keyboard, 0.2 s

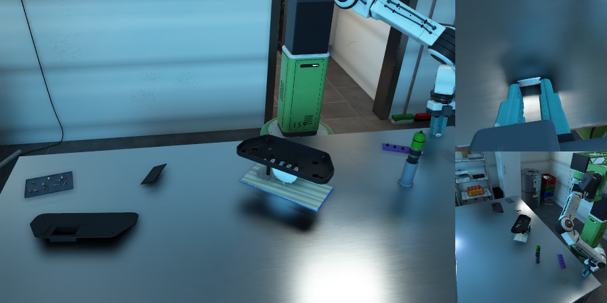R 834 826 1409, 3 98 -18, -99 0 -12, 21. Base. Camera 844, 0 55 84, 100 0 0

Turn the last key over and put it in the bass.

> f1 k3 l1 x3
